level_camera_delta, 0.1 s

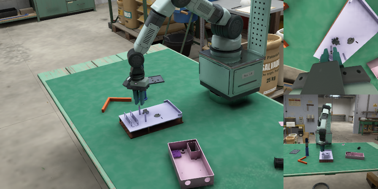R -68 749 1360, 0 100 0, 93 0 -38, 17. Camera 854, -4 46 89, 100 8 0

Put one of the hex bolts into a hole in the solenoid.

R500503500500500500500
